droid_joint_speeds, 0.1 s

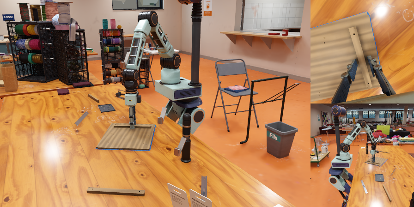R joints -29 36 6 112 -7 32 70, 402 254 32, 0 0 -100, -50 -87 0, 38. Torso joints 305. Base. Camera 873 1614 620, -39 -87 -31, -91 42 -2

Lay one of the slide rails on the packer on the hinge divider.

[0.01, -0.07, 0.01, 0.00, 0.01, 0.07, -0.01, 0.72, 0.000, 0.000, 0.000, 0.00]
